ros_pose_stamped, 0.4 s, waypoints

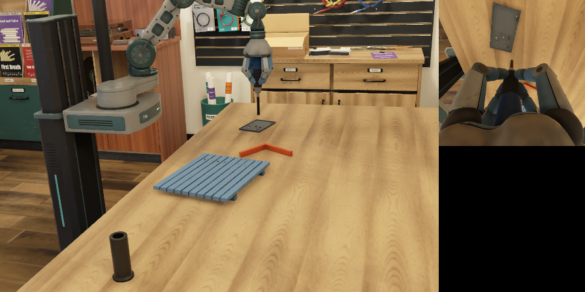R 519 297 974, 0 -8 -100, 68 -73 6, 25, tips 0 -22 155, 20 0 155, 0 21 155, -21 0 155. Base. Camera 994 -1666 1400, -30 90 -32, 95 30 -5
pose: {position: {x: 0.5190, y: 0.2974, z: 0.9744}, orientation: {x: 0.931, y: 0.363, z: -0.014, w: 0.038}}
gripper: {position: 0.0245}
thumb: {thumb_x: 0.0000, thumb_y: -0.0223, thumb_z: 0.1553}
index: {index_x: 0.0199, index_y: 0.0000, index_z: 0.1553}
middle: {middle_x: 0.0000, middle_y: 0.0213, middle_z: 0.1554}
ring: {ring_x: -0.0211, ring_y: 0.0000, ring_z: 0.1552}
base: {forward: 0.0000, left: 0.0000, turn_left: 0.000}

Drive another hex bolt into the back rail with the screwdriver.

pose: {position: {x: 0.5231, y: 0.3630, z: 0.9539}, orientation: {x: 0.995, y: 0.103, z: 0.002, w: 0.020}}
gripper: {position: 0.0098}
thumb: {thumb_x: -0.0010, thumb_y: -0.0023, thumb_z: 0.1443}
index: {index_x: -0.0072, index_y: 0.0010, index_z: 0.1389}
middle: {middle_x: -0.0060, middle_y: -0.0108, middle_z: 0.1343}
ring: {ring_x: 0.0129, ring_y: 0.0000, ring_z: 0.1322}
base: {forward: -0.0001, left: 0.0000, turn_left: 0.000}
